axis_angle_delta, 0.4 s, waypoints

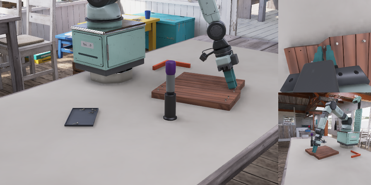R 534 134 43, 32 9 -94, 30 -95 1, 13. Camera 1287 -1265 583, -62 70 -34, 75 66 -1

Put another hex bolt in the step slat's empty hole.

position: 0.1 0.1 0.7; gripper: 1.3
